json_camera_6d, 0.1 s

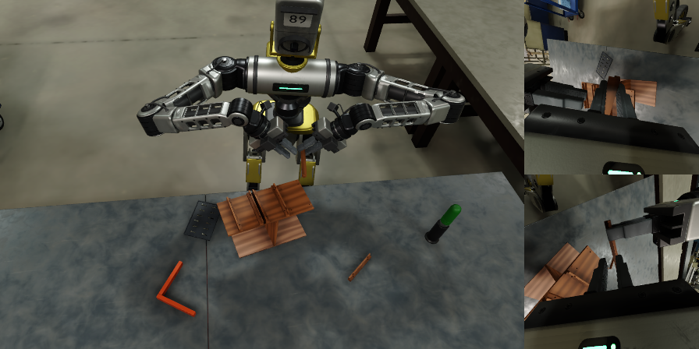R 84 -67 1073, 68 48 55, 73 -40 -55, 16. L 131 -78 1119, -72 41 56, 69 46 56, 17. Base. Camera 1880, 3 -62 -78
{"right": {"position": [0.084, -0.067, 1.073], "rotation": [0.044, -0.780, 0.624, 0.729, -0.402, -0.554], "gripper": 0.016}, "left": {"position": [0.131, -0.078, 1.119], "rotation": [0.027, -0.792, 0.611, 0.691, 0.456, 0.561], "gripper": 0.017}, "base": [0.000, 0.000, 0.000]}

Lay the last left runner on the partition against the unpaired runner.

{"right": {"position": [0.084, -0.067, 1.074], "rotation": [0.044, -0.780, 0.624, 0.729, -0.403, -0.554], "gripper": 0.016}, "left": {"position": [0.120, -0.077, 1.120], "rotation": [0.036, -0.783, 0.621, 0.683, 0.473, 0.557], "gripper": 0.000}, "base": [0.000, 0.000, 0.000]}
